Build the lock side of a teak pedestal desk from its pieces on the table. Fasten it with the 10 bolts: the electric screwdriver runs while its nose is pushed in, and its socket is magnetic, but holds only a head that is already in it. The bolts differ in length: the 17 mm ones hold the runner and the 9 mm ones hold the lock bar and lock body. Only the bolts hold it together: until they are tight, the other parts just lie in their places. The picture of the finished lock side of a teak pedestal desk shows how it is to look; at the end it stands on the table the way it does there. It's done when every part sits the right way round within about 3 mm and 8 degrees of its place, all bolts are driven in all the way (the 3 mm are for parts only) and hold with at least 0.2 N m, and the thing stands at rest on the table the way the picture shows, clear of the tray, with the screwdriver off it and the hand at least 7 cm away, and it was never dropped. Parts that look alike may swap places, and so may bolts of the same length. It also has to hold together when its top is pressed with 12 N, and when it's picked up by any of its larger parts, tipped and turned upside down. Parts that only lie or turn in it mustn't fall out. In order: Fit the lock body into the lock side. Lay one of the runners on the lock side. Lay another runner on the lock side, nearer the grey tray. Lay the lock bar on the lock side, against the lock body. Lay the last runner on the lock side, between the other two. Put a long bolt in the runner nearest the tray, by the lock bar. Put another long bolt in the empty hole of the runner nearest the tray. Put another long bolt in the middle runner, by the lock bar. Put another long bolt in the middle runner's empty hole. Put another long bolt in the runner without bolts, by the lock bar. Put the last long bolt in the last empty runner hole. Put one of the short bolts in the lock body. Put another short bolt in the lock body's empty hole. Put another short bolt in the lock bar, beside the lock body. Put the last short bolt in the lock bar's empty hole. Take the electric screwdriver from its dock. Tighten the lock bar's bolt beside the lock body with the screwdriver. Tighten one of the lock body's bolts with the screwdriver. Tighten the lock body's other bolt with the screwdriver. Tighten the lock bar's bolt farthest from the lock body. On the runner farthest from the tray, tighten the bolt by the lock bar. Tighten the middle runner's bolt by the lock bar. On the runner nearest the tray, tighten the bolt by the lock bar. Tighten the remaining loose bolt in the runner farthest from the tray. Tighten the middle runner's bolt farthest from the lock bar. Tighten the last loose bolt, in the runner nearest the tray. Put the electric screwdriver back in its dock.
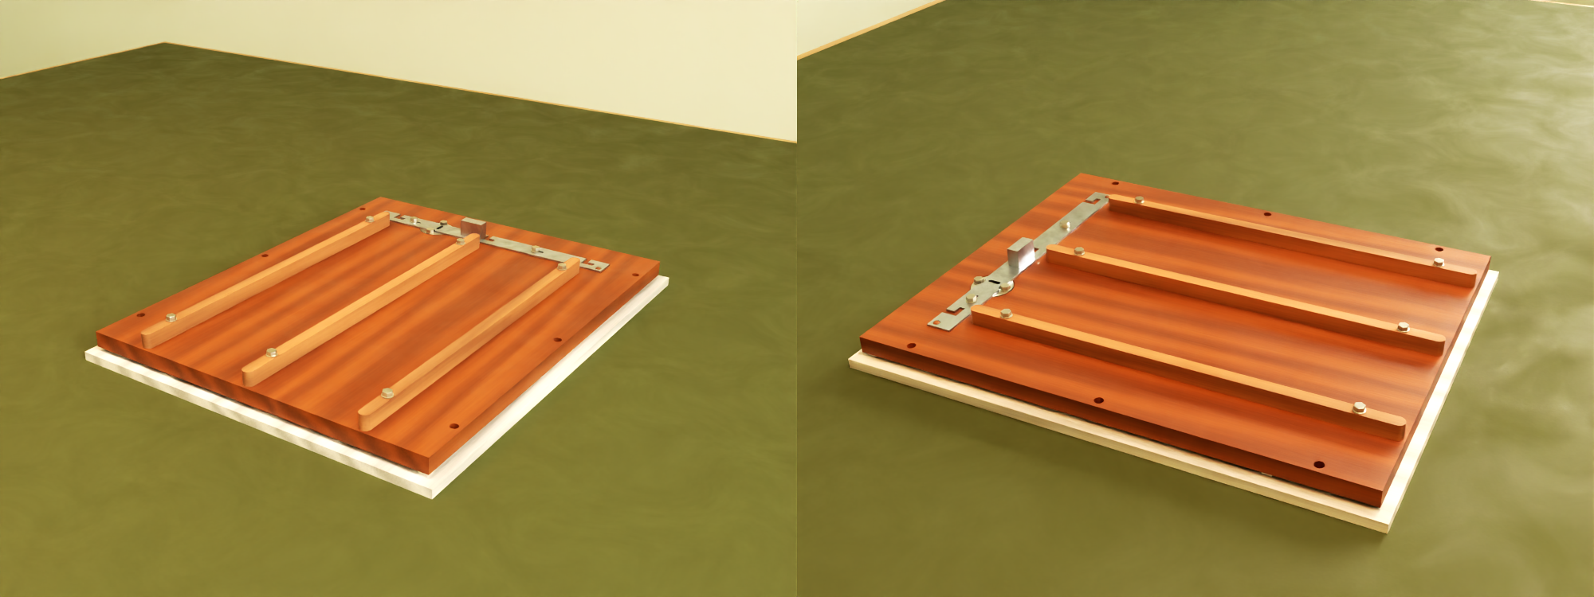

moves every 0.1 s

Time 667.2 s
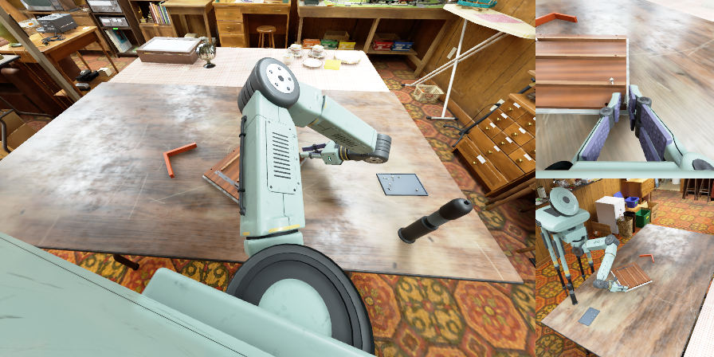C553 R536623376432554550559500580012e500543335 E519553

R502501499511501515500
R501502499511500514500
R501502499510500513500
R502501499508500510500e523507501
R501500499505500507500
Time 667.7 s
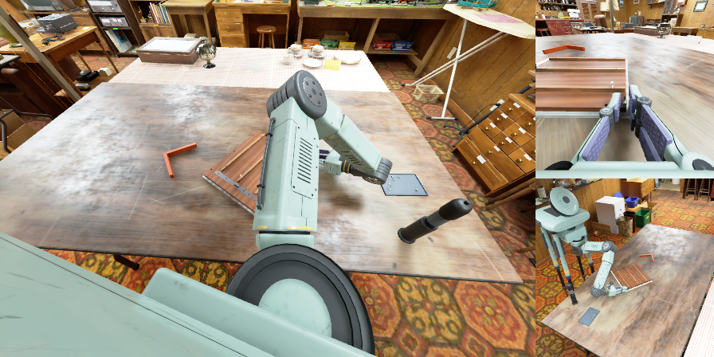C553 R537624375423528557560500580012e514549337 E519553

R501500499503500504500
hold
hold
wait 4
R500502500
R499503500
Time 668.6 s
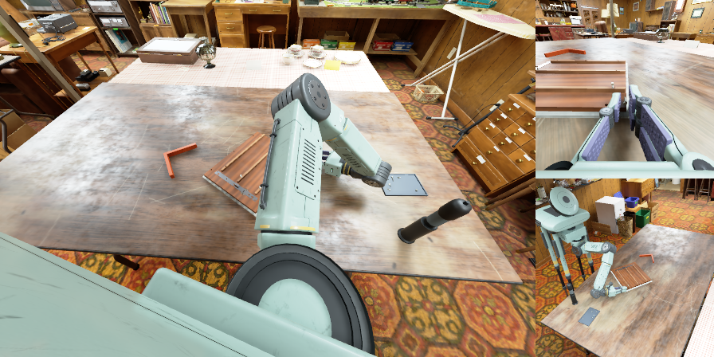C553 R537624375423526558560500580012e516550337 E519553

R499503500
R500502500
hold
R500503500
hold
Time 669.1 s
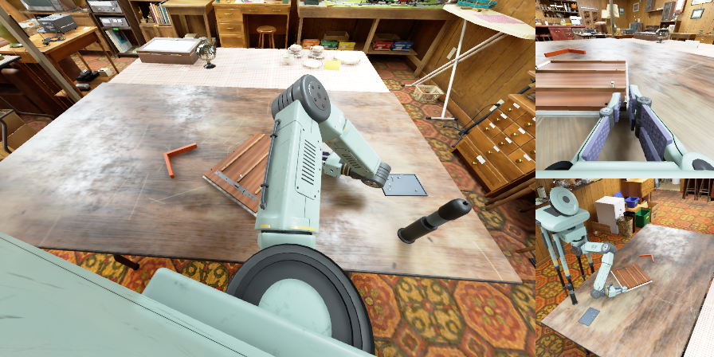C553 R537625375422525558560500580012e517551337 E519553

R500502500
hold
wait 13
R500502500499500499488
hold
hold
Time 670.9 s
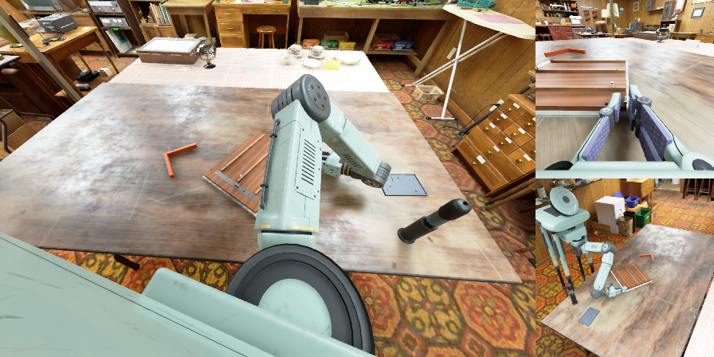C553 R537625375422526558560500580012e516550337 E519553

hold
hold
hold
hold
hold
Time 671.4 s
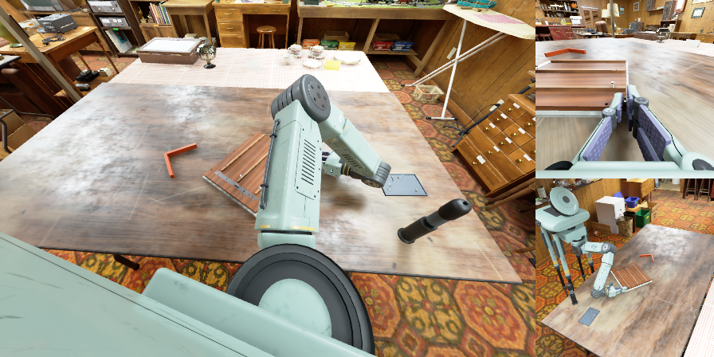C553 R537625375422526558560500580006e516550337 E519553

hold
hold
hold
hold
hold
hold
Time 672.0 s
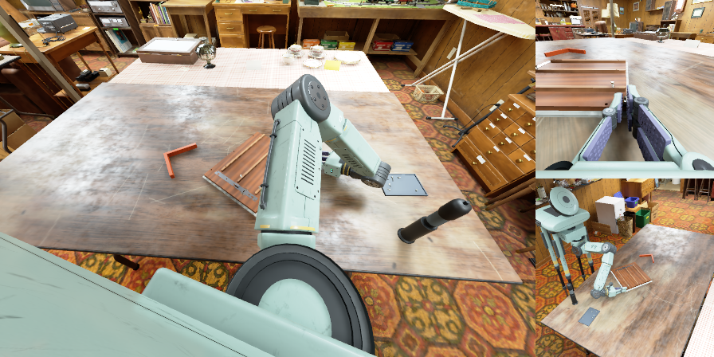C553 R537625375422526558560500580006e516550337 E519553

hold
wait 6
R500500500499501498500
R500498501497501496500
R499494501494500493500
R499490501492499490500
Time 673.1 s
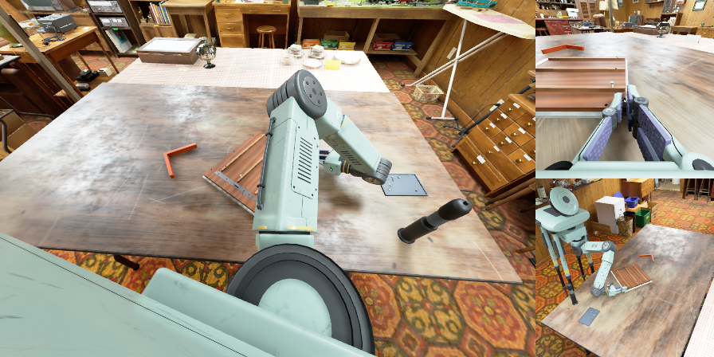C553 R537624375424533557560500580006e513547336 E519553

R499487501491500488500
R499486502489500486500
R497487503489500486500
R494488503489500486500
R491492504489500486500
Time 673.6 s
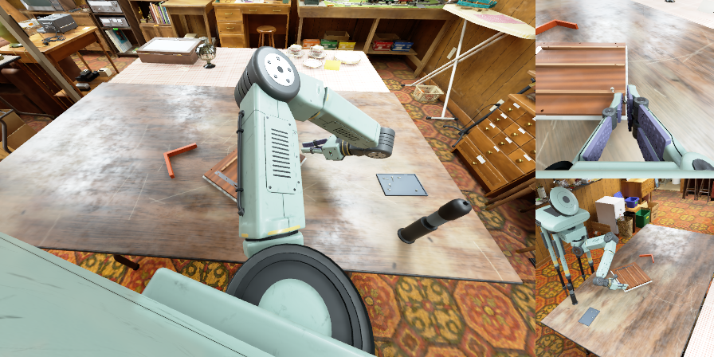C553 R536618376434557549560500580006e497538333 E519553

R487494507489500485500e456501492
R483496509489500485500e452508492
R482497509489500486500e454513492
R483497509489500486500e458518493
R482498510489500486500
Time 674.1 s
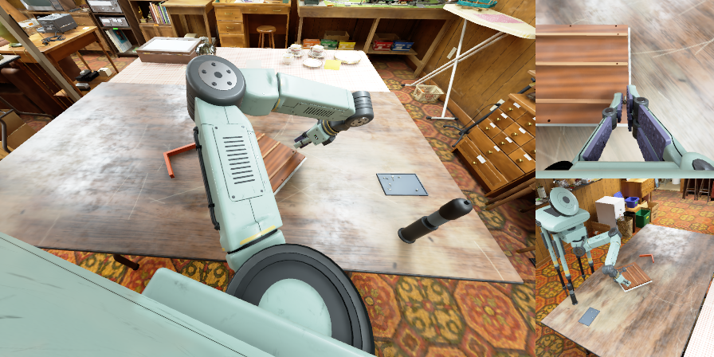C553 R529614380453581535560500580006e474541328 E519553

R482499510489500485500e465516490
R482499509489500485500
R483499509489500486500
R483498509489500486500
R483499508490500486500
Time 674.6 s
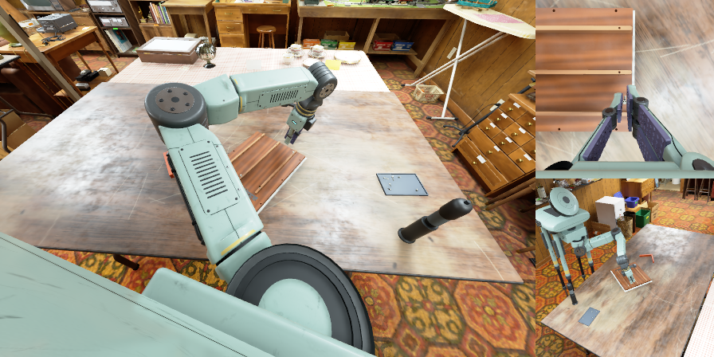C553 R518613385480597515561500580006e458549323 E519553

R482501509490500486500
R483501509489500486500e488512495
R484502509489500486500
R486503508491500488500
R487507507493500492500
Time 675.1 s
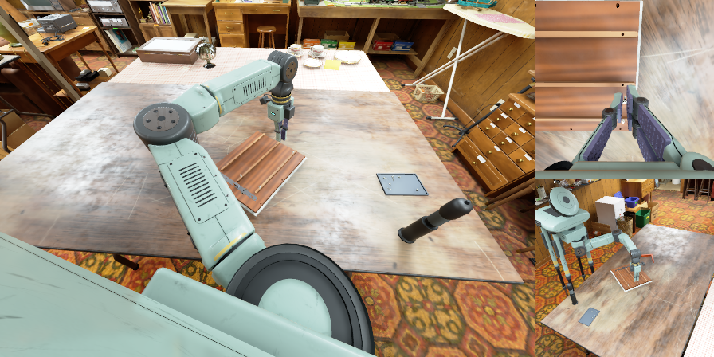C553 R510614390505600497561500580006e452557320 E519553

R490508505496500496500
R493508503
R496505502
hold
hold
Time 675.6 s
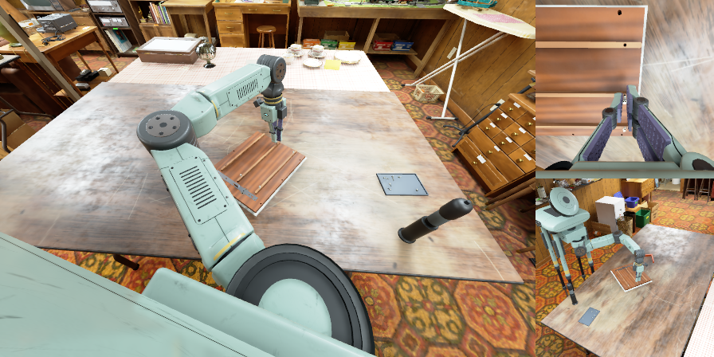C553 R506617391509599493561500580006e451560320 E519553

hold
hold
hold
R500500500500500499500
hold
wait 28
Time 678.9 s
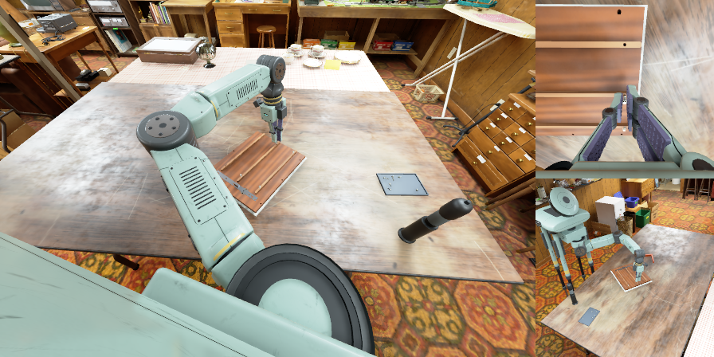C553 R506617391509599493561500580006e451560320 E519553

R500501500499500500500
R500502500497500500500
R500503500496500500500
R500503500
R499503500
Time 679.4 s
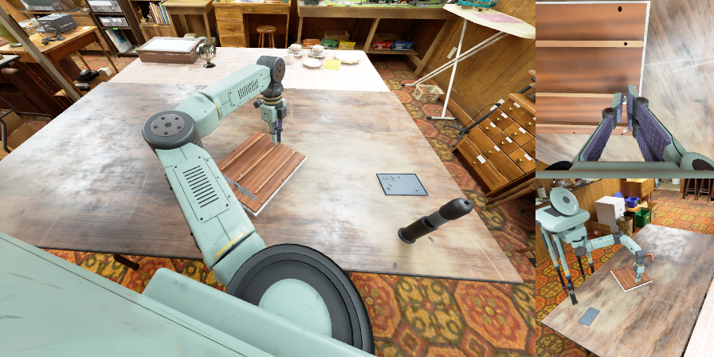C553 R506618391509599489561503579006e452561322 E519553

R500499500
R500498500
hold
hold
hold
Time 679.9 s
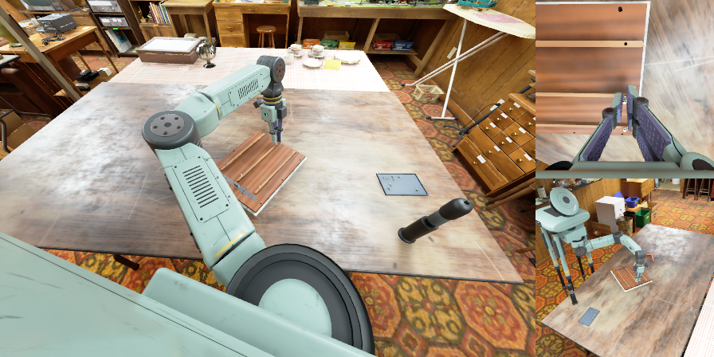C553 R506618391509599489561503580006e452560322 E519553

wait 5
R499500501
R499501501
R499503501
R500505500
R500505500
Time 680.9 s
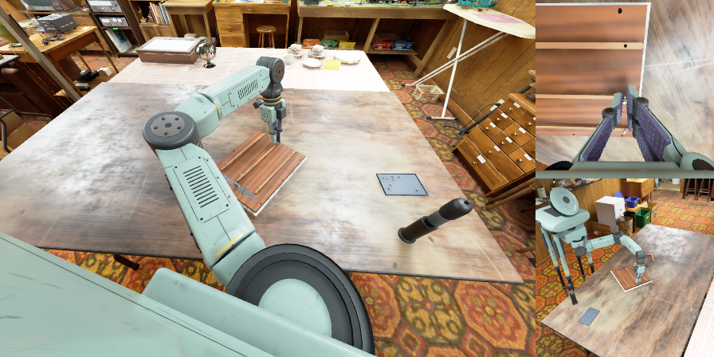C553 R506619392509599489561503580006e452561322 E519553

R500504500
hold
R500501500
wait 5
R501500500
R501501499
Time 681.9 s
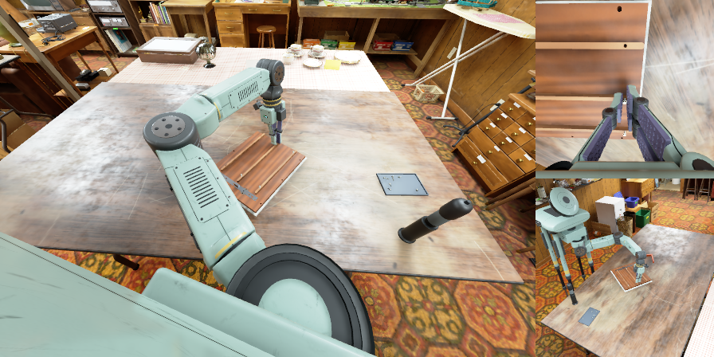C553 R506620392509599489561503580006e452562322 E519553

hold
R500501500
R500502500
hold
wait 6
Re502494500
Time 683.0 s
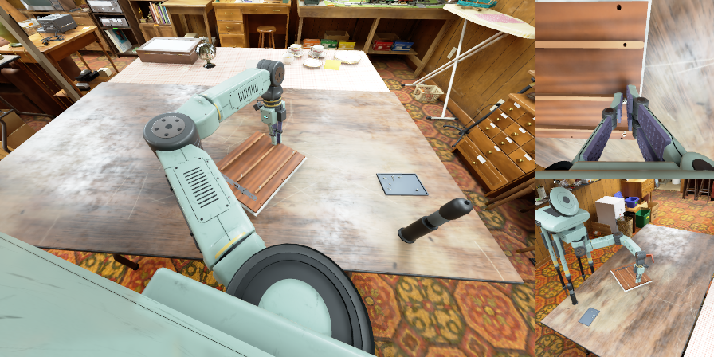C553 R506620392509599489561503580006e452562322 E519553

hold
hold
R500502500500500501514
R500502500500500501505
hold
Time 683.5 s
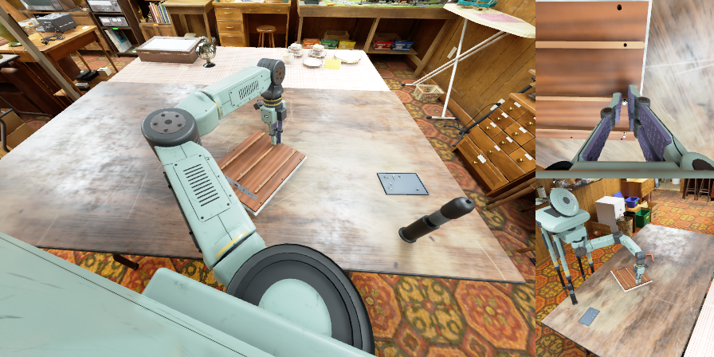C553 R506620392509599489560503580012e453559322 E519553

hold
hold
hold
hold
hold
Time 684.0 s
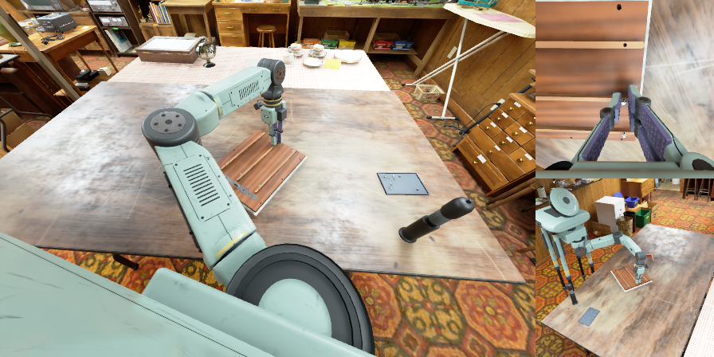C553 R506620392509599489560503580011e453559322 E519553

hold
hold
hold
hold
hold
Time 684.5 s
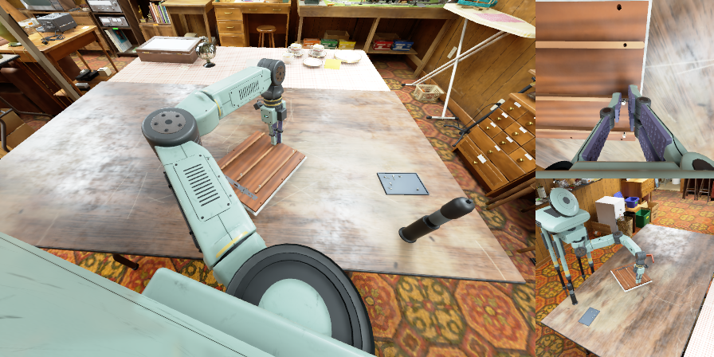C553 R506620392509599489560503580011e453559322 E519553

hold
hold
hold
hold
hold
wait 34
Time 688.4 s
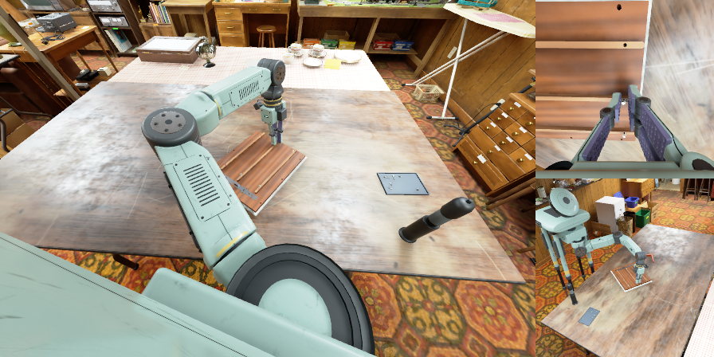C553 R506620392509599489560503580011e453559322 E519553

hold
hold
hold
hold
hold
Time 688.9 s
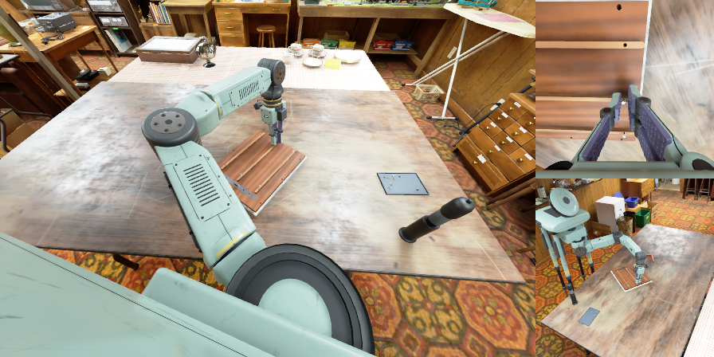C553 R506620392509599489560503580011e453559322 E519553

R501498499
R502494499500501500500
R505490499500503500508
R510487497500509500500
R517488495500518500500
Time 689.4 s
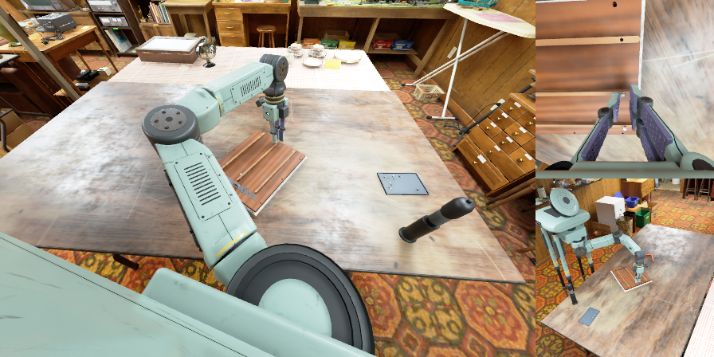C553 R508616391508599489565503576020e454557322 E519553

R525493493501526500500
R530499492501532501500
R532502491501534501500
R533502490501535500500
R533501490501535500500
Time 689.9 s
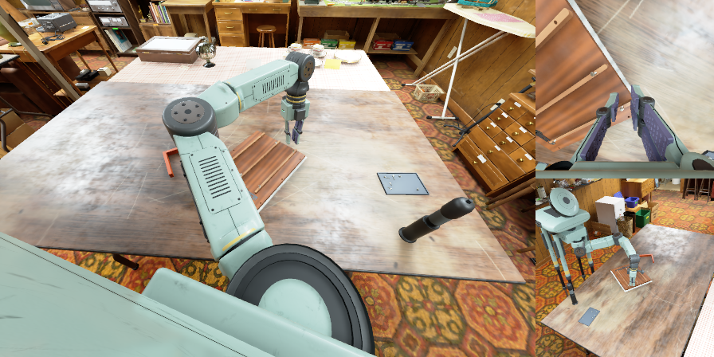C553 R524615387501599488596503529019e462557327 E519553

R533501490501534500500
R534501489501535499500
R532500488501535499500
R533500487501535499500
R532500488501534499500
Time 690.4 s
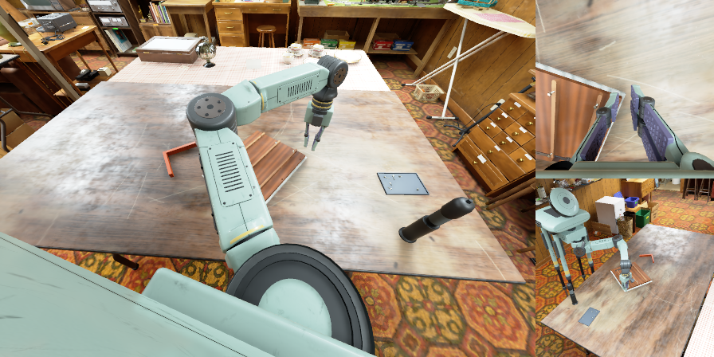C553 R542615381495600492594502465019e472557332 E519553

R532501488501534499500
R531501488501535499500
R531501487501535499500
R531500487500534499500
R531501487500534499500
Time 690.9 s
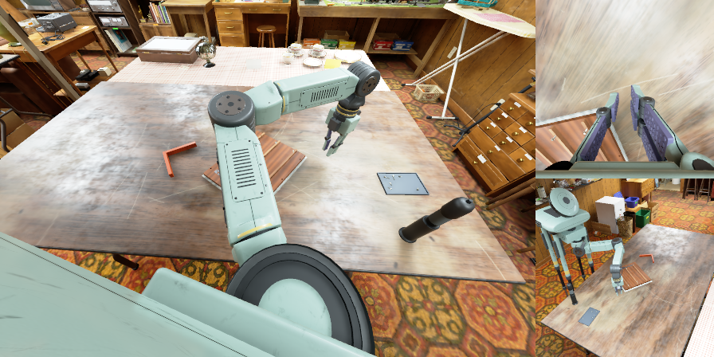C553 R558615375493600497555502416019e482558336 E519553

R531502487500535499500
R530502488500535498500
R530502488500535498500
R530502488500535499500
R530502488500535499500
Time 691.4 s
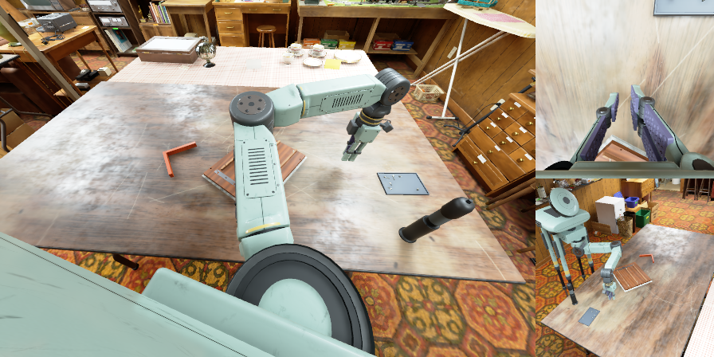C553 R575616368494600502493501400019e492559338 E519553

R530501488499535499500
R529501487499535499500e520508503
R528500488499535498500
R528500489499534499500
R529500489499535499500
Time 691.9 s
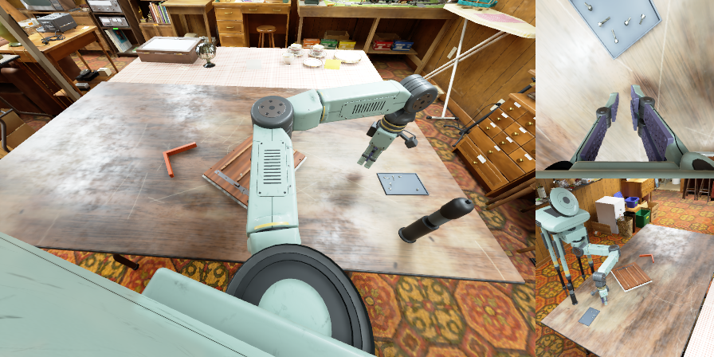C553 R590617362498600503435501424019e504563340 E519553

R529501489499535499500
R529501489499535499500
R529501489499535499500
R530501488499536500500
R528502489499533500500
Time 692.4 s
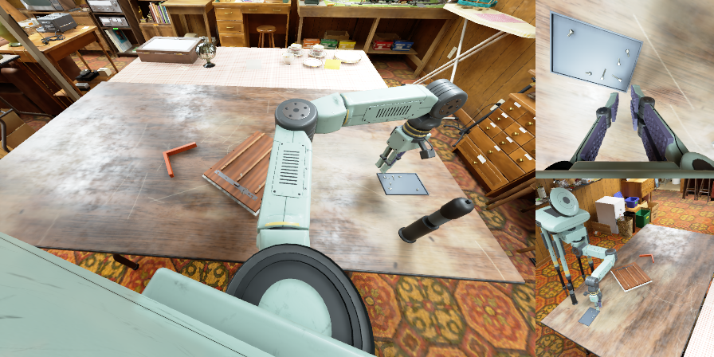C553 R606617356500600501402500479019e517564339 E519553

R526507490499528500500
R521511492500520500500
R515512494500512500500
R509509496
R504505499500501499500
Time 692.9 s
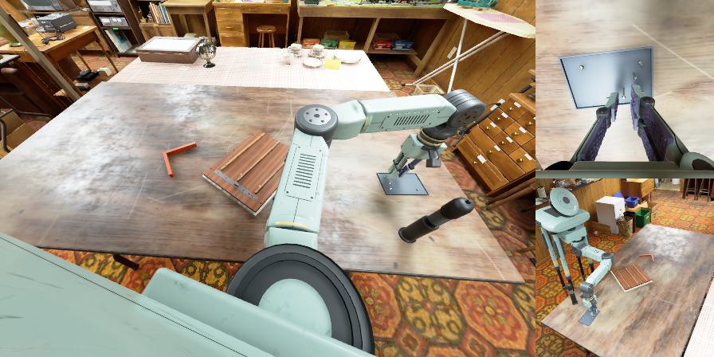C553 R616622352500600500401500511019e527567338 E519553

hold
hold
hold
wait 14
R500501500500500500489
R500503500
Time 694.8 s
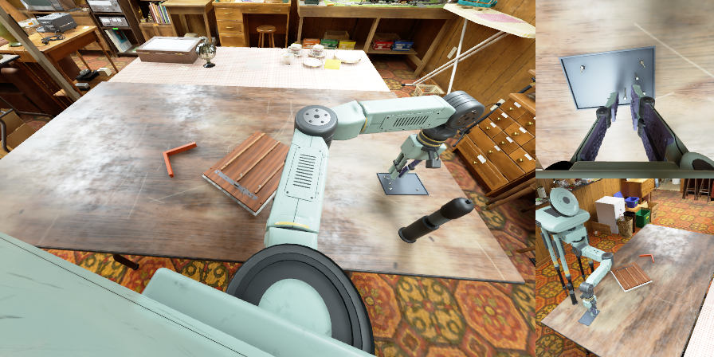C553 R616622352500600500401500511019e527567338 E519553

R499505500
R499505500
R500504500
R500504500
R500504499
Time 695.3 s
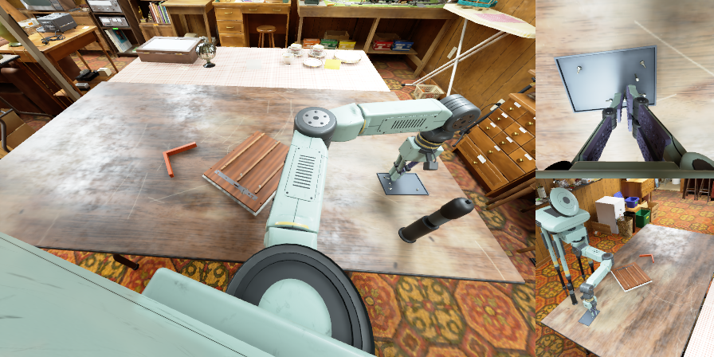C553 R616625352500600500401500511006e526568338 E519553

R500504500
hold
R500501500
hold
hold
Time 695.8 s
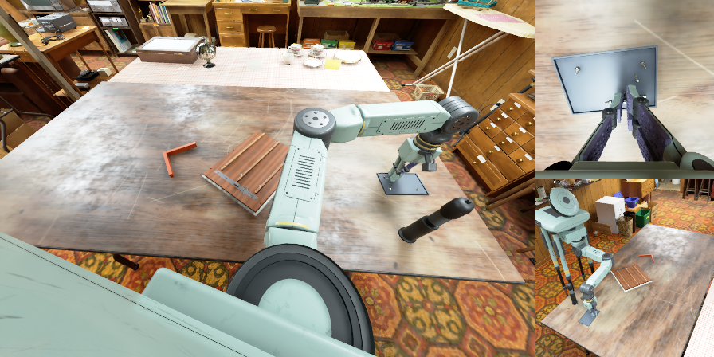C553 R616626352500600500401500511006e526569338 E519553

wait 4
R501501499
R502501497
R504501494
R506501492
R506501492
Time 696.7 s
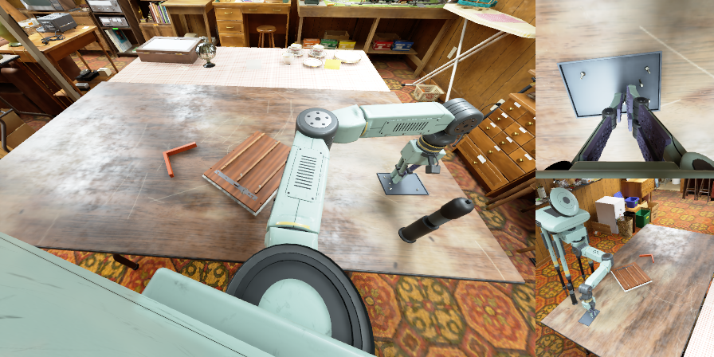C553 R618626350500600500401500511006e527569338 E519553

R506500493500500500497
R506500493
R506501492
R506502492
R506503492499500500505
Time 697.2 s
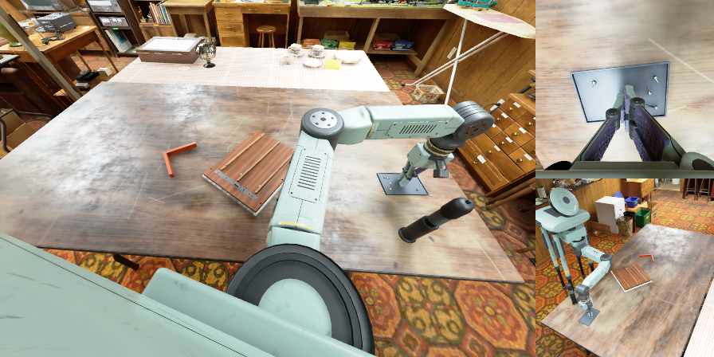C553 R621625346500600500401500511000e530568337 E519553

R506503493500500500508
R505503494
hold
R501503499
R500502500
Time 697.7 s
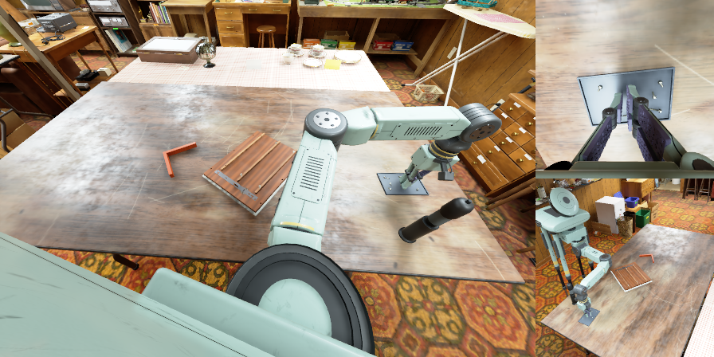C553 R623625344500600501401500511006e532568337 E519553

R500501500
R500499500
R500497500499500500514
R500496500
R500497500
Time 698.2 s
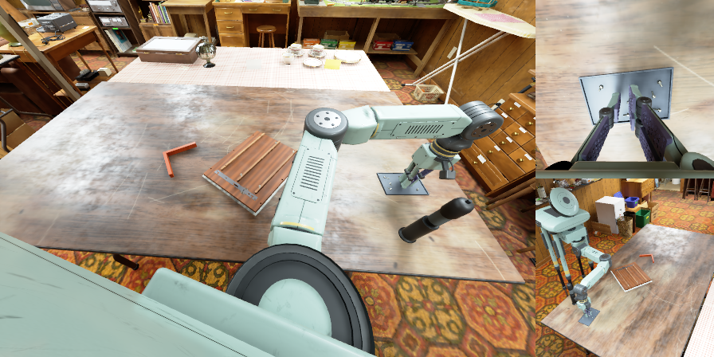C553 R622624344500600500401500511018e532568336 E519553

R500497500
R500495501
R500496501500505500500
R500498500500511500500
R500500500500515500500
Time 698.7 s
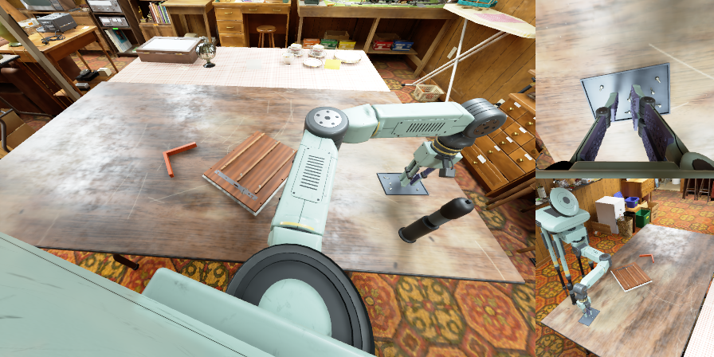C553 R623623344500600500402500521020e532567336 E519553

R500500500500516500500
R500500500500515500500
R500501500500515500500
R500501500500516500500
R499501500500516500500
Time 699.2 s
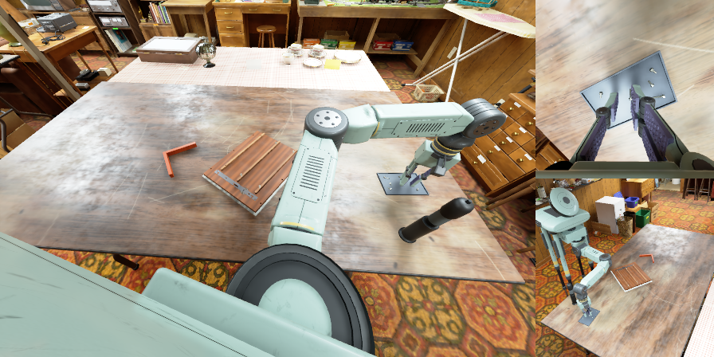C553 R622623344500600500413501549020e532567336 E519553

R499500500500516500500
R500500500500515500500
R500500500500515500500
R500500500500515500500
R500500500500516500500
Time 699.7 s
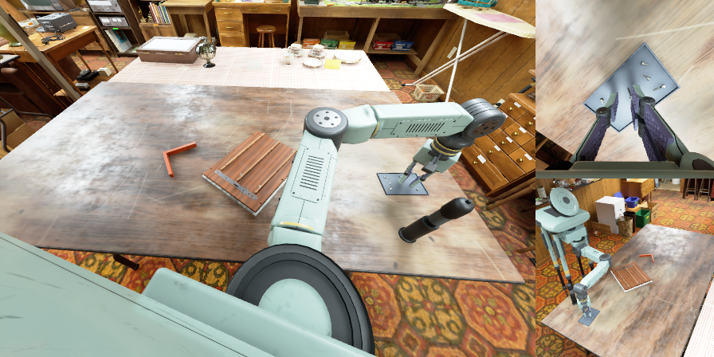C553 R622623344500600500430501571020e532567336 E519553

R500500500500516500500
R500501500500516500500
R500500500500515500500
R500500500500510500500
hold
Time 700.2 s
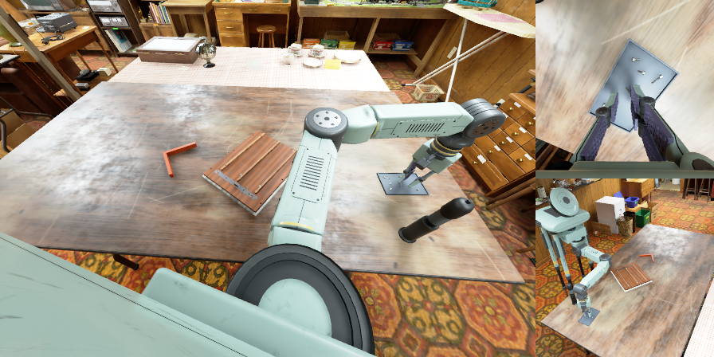C553 R622623344500600499449501586020e532567336 E519553

hold
hold
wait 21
R500500500500498500492
R499501501500492500500
R498501501500486500500e498504501
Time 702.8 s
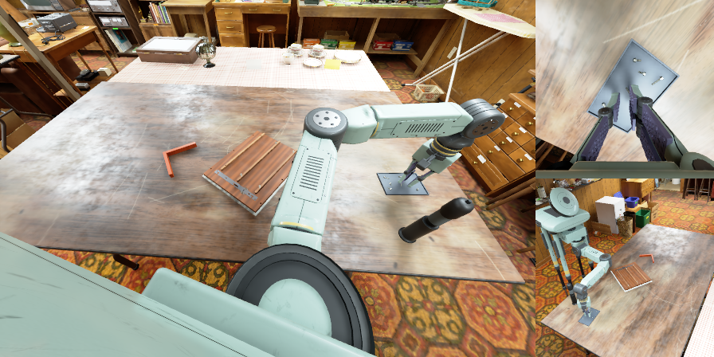C553 R622623344500600500442501582011e532567336 E519553

R498502501500483500500
R498502501500483500500
R498502501500483500500
R498501501500483500500
R498502501500483500500
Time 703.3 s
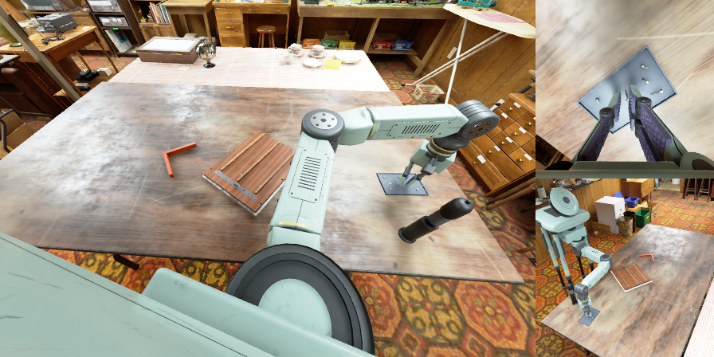C553 R621624345500600500420501559012e531569337 E519553

R497502501500483500500
R498502501500485500500
R499502500500488500500
R499504500500493500500
R499504500
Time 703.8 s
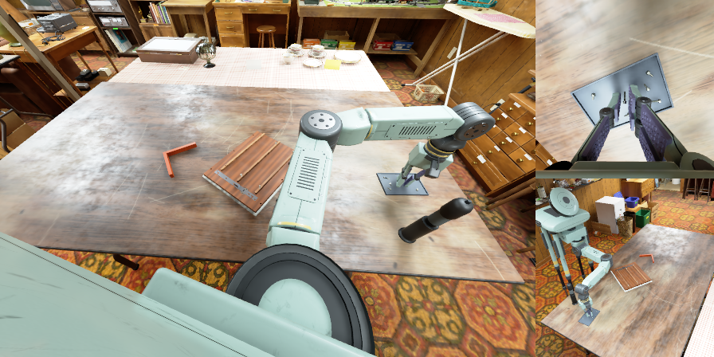C553 R620626345500600500409501541012e530569337 E519553

R500503500
hold
R500500500
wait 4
R500501500
R500502500
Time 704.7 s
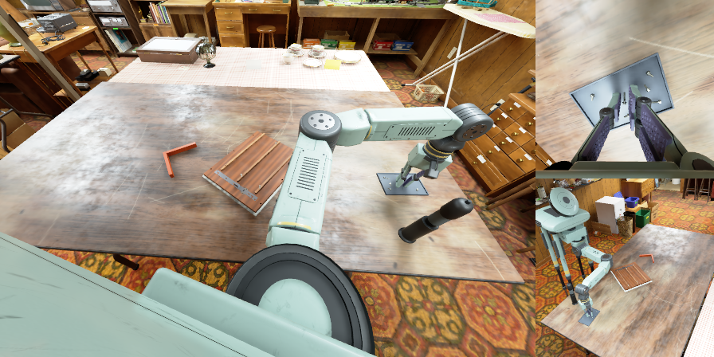C553 R620626345501600500409501541012e530570337 E519553

hold
hold
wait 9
Re501494499
hold
R500500501
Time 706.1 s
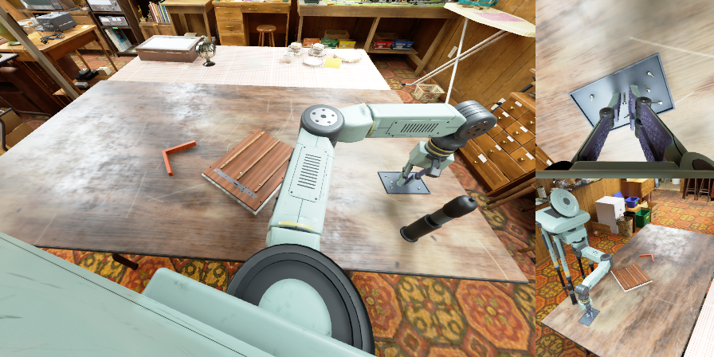C553 R620624345500600500409500541012e530566337 E519553

hold
R500501500500500500495
hold
hold
hold
